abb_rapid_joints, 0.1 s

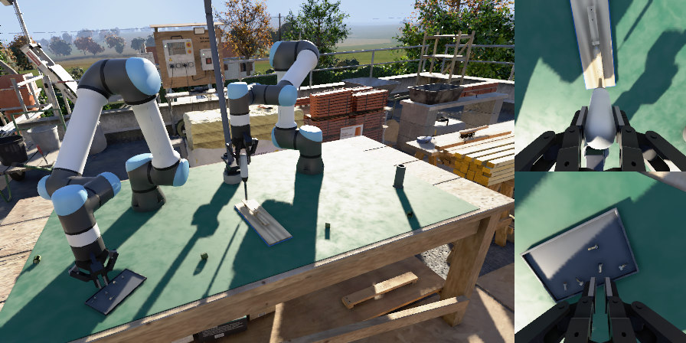R joints -31 16 119 136 90 130, 551 -559 52, 0 0 -100, 31 -95 0, 10. L joints 48 0 109 108 90 48, 277 -18 225, 2 0 -100, 0 -100 0, 32. Camera 1313 -317 676, -85 29 -43, 35 94 -5
T_ROB_R: MoveAbsJ [-31.3,16.1,119.3,135.5,89.9,130.4], vmax, fine, tool0;
T_ROB_R: g_MoveTo 10.0;
T_ROB_L: MoveAbsJ [47.9,-0.3,108.7,108.4,90.4,47.7], vmax, fine, tool0;
T_ROB_L: g_MoveTo 32.0;

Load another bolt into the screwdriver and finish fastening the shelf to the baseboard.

T_ROB_R: MoveAbsJ [-31.0,17.4,119.5,137.0,89.8,130.7], vmax, fine, tool0;
T_ROB_L: MoveAbsJ [47.9,-0.2,109.1,109.0,90.4,47.7], vmax, fine, tool0;
T_ROB_L: g_MoveTo 22.2;
